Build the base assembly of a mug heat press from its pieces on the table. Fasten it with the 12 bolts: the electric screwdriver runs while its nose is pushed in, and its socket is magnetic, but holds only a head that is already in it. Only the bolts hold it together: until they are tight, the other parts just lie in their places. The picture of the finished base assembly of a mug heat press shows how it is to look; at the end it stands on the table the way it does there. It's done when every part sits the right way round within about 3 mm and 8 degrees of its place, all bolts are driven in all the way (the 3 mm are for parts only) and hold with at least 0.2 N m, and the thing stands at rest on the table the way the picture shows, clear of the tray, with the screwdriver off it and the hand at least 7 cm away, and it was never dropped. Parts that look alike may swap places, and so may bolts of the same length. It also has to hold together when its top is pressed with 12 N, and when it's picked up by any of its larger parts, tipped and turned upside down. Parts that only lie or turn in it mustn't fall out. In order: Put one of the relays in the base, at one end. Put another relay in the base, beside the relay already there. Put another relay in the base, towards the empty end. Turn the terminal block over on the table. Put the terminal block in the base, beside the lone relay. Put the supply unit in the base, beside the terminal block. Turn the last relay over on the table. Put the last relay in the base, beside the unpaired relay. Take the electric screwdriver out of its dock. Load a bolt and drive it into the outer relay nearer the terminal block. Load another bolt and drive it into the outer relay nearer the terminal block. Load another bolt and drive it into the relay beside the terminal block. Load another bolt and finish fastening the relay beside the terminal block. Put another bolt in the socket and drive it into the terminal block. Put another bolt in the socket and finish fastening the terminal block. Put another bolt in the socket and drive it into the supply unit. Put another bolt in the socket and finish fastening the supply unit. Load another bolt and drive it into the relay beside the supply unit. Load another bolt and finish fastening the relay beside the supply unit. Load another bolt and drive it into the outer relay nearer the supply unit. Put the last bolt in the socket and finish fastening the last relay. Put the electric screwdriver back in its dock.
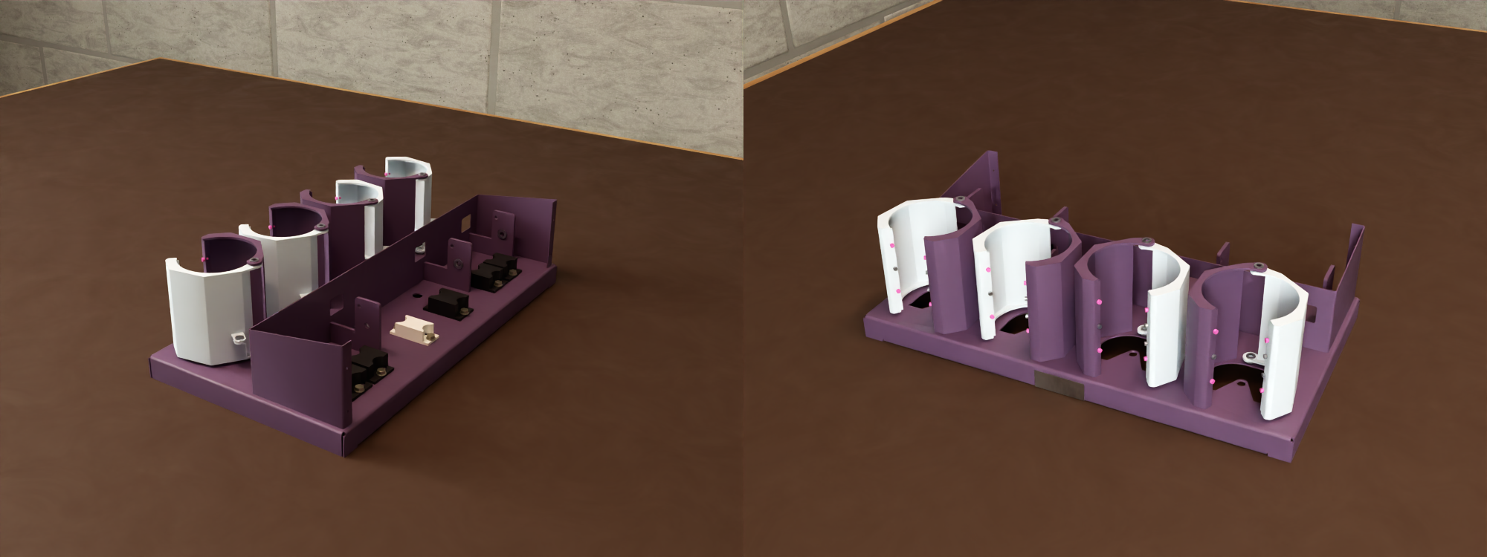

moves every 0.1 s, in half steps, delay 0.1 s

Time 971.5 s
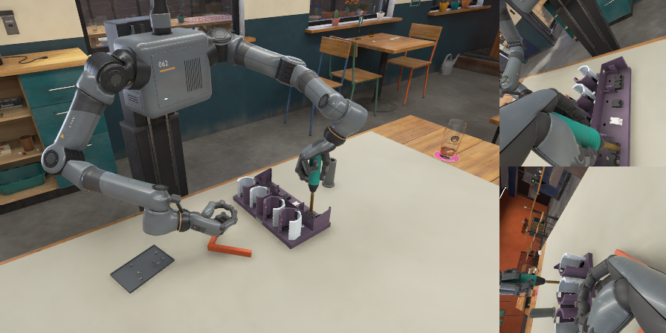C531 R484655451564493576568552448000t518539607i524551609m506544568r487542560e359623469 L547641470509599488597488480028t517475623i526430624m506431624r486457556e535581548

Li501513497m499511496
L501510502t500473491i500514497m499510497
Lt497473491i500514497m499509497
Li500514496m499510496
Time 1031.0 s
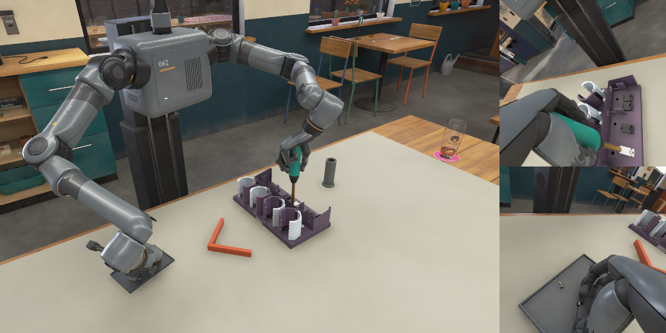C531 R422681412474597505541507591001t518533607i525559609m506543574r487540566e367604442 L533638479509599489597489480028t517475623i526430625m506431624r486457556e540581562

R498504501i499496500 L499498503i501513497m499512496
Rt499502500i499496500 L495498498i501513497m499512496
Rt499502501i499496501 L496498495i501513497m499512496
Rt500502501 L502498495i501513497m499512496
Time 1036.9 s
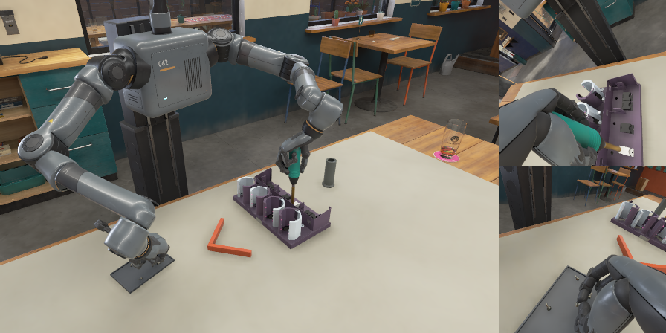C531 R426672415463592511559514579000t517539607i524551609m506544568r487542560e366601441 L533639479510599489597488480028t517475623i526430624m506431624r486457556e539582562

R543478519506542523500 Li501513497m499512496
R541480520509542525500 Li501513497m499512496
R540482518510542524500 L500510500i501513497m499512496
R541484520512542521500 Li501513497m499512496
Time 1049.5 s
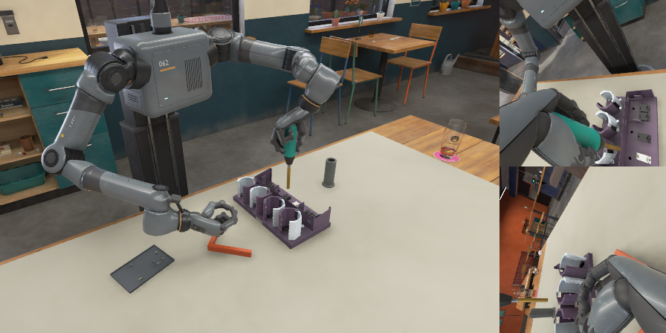C531 R484655451564493576568552448000t517539607i524551609m506544568r487542560e359622469 L527617476510599489598489487028t517475623i526429624m506431624r486457556e541573562

R504500505 L424442465501488502500i501513497m499512496
R508500512 L417456461501490502500i501513497m499512496
R518500521 L415476462500490500500i501513497m499512496e488486460
R526500531 L415492462500490500500i501513497m499512496
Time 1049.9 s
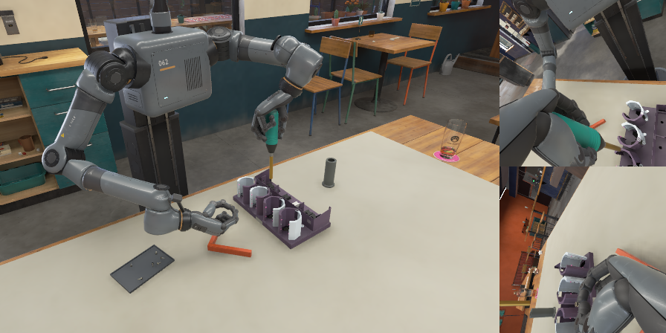C531 R485655452564493576568552448000t517539607i524551609m506544568r487542560e359622469 L511604469511599491599489495028t517475623i526429624m506431624r486457556e540569554

R527498535 L425508467500490500500i501513497m499512496
R527498535 L438520475498492501500i501513497m499512496
R522500526 L459524485498494501500i501513497m499512496
R515500518 L478522491499496503500i501513497m499512495
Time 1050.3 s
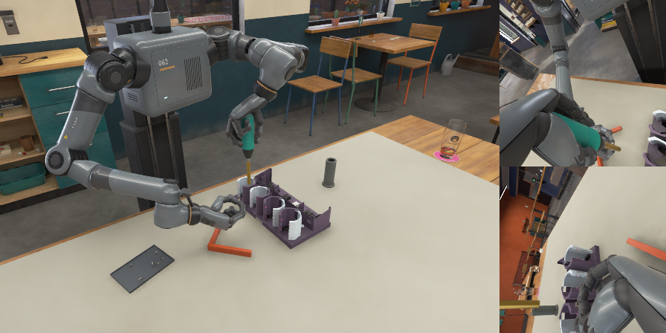C531 R490655459564493576568552448000t517539607i524551609m506544568r487542560e362623469 L495605462512599492599488502028t517475623i526429624m506431624r486457556e536569547

R508500510 L490514497i501513497m499512495
L496504499500500500500i501513497m499512496
Li501513497m499512496
Li501513497m499512496
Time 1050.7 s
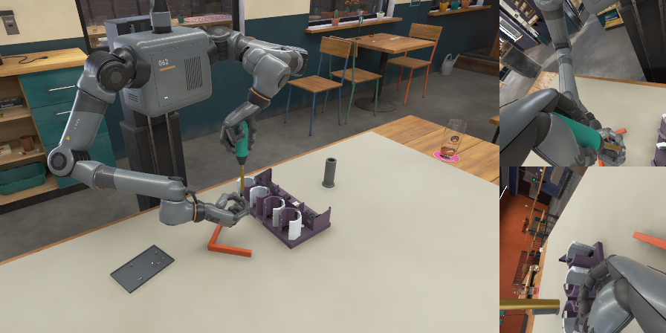C531 R493656461564493576568552448000t517539607i524550609m506544568r487542560e363624469 L492609460511599492599489504028t517475623i526430624m506431624r486457556e535571545

Li501513497m499512496
Li501513497m499512496
Li501513497m499512496
Li501513497m499512496
Li501513497m499512496
Li501513497m499512496
Li501513497m499512495
Li501513497m499512495
Li501513497m499512496
Li501513497m499512496
Li501513497m499512496
Li501513497m499512496
Li501513497m499512496
Li501513497m499512496
Li501513497m499512496
Li501513497m499512496
Li501513497m499512496
Li501513497m499512496
Li501513497m499512495
Li501513497m499512495
Li501513497m499512496
Li501513497m499512496
Li501513497m499512496
Li501513497m499512496
Li501513497m499512496
Li501513497m499512496
Li501513497m499512496
Li501513497m499512496
Li501513497m499512496
Li501513497m499512496
Li501513497m499512496
Li501513497m499512495
Li501513497m499512495
Li501513497m499512496
Lt503473491i501513497m499512496
Li501513497m499512496
Li501513497m499512496
Li501513497m499512496
Li501513497m499512496
Li501513497m499512496
Li501513497m499512496
Li501513497m499512496
Li501513497m499512496
Li501513497m499512496
Li501513497m499512496
Li501513497m499512496
Li501513497m499512496
Li501513497m499512496
Li501513497m499512495
Li501513497m499512495
Li501513497m499512496
Li501513497m499512496
Li501513497m499512496
Li501513497m499512496
Li501513497m499512496
Li501513497m499512496
Li501513497m499512496
Li501513497m499512496
Li501513497m499512496
Li501513497m499512496
Li501513497m499512496
Li501513497m499512496
Li501513497m499512496
Li501513497m499512496
Li501513497m499512496
Li501513497m499512496
Li501513497m499512496
L501502502i501513497m499512495
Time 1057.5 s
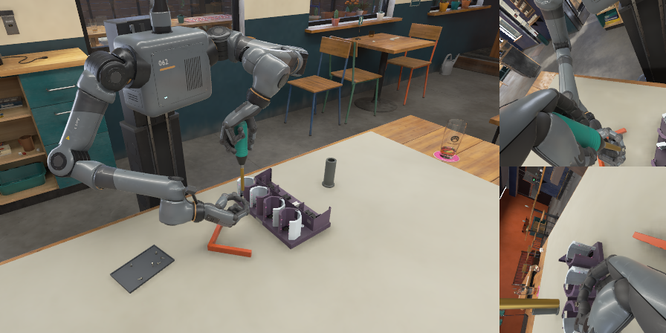C531 R493656461564493576568552448000t517539607i524550609m506544568r487542560e362624469 L492609460511599492599489504028t517475623i526429624m506431624r486457556e536571545

L499508503i501513497m499512495
L499516503i501513497m499512496
L499520503i501513497m499512496
L499518503i501513497m499512496
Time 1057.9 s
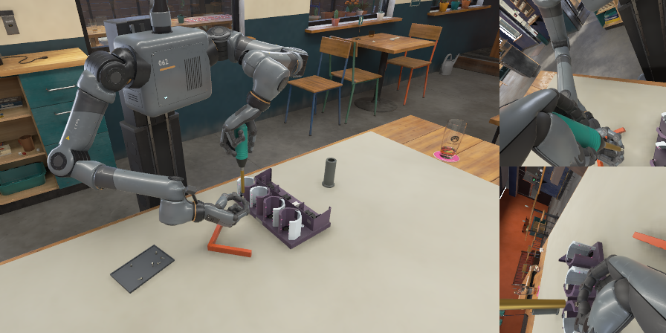C531 R493656461564493576568552448000t517539607i524550609m506544568r487542560e362624469 L492612461511599492599489504028t517475623i526430624m506431624r486457556e536572546

L499514503i501513497m499512496
R501498502 L500508500i501513497m499512496
L500504500i501513497m499512496
Li501513497m499512496
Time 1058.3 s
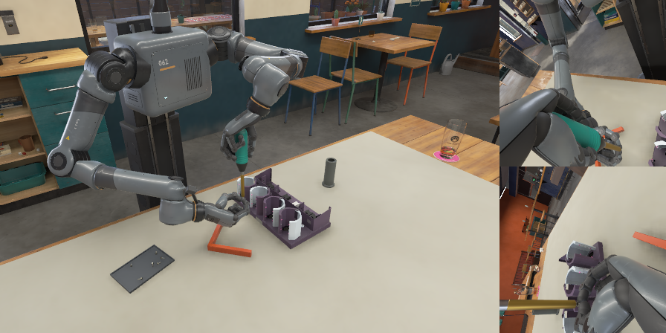C531 R493655461564493576568552448000t517539607i524550609m506544568r487542560e363624469 L492615461511599492599489504028t517475623i526430624m506431624r486457556e535574546

L500500500i501513497m499512496
L501498502500496500500i501513497m499512496
L499498504500492500500i501513497m499512496
L497498503500490500500i501513497m499512496
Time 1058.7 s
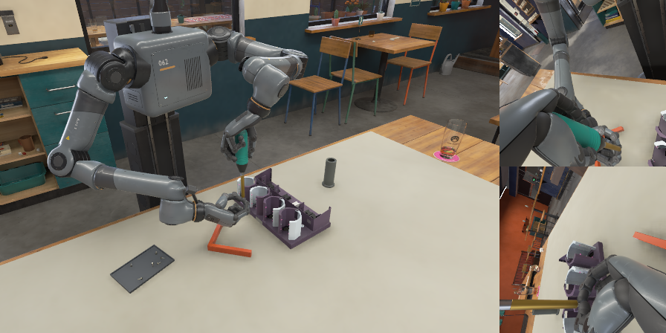C531 R493655461564493576568552448000t517539607i524550609m506544568r487542560e363624469 L492615461511599492599489506028t517475623i526429624m506431624r486457556e535574546

L496498499500492500500i501513497m499512495
L499498496500502500500i501513497m499512496
L503498497500510500500i501513497m499512496
L503498501500512500500i501513497m499512496
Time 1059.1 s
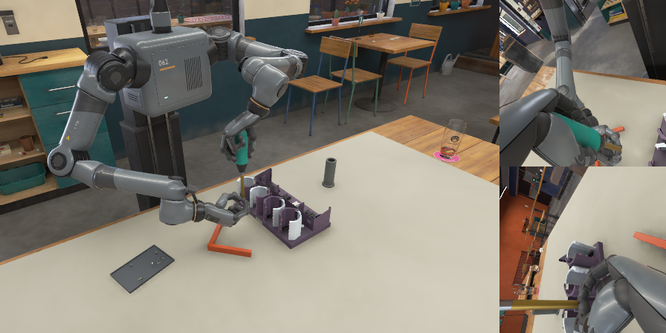C531 R493655461564493576568552448000t517539607i524550609m506544568r487542560e363624469 L492616460512599493599489507028t517475623i526430624m506431624r486457556e536574547

L498498507498514501500i501513497m499512496
L497498503500512500500i501513497m499512496
L496498499500510500500i501513497m499512496
Rt501503499 L499498498500502500500i501513497m499512496
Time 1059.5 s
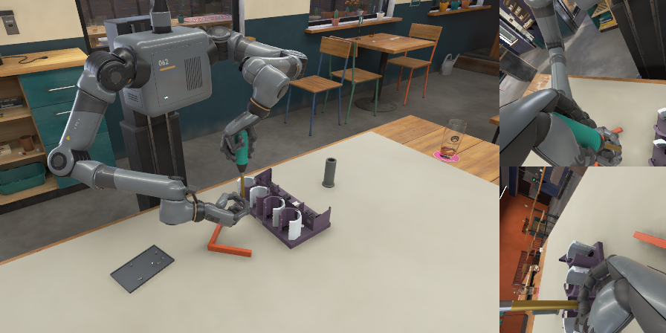C531 R493655461564493576568552448000t517539607i524550609m506544568r487542560e363624469 L492616461511599491599489498028t517475623i526430624m506431624r486457556e535574545

L502498499500496500500i501513497m499512496
L503500501500492500500i501513497m499512496
L501502502500490500500i501513497m499512495
Li501513497m499512495
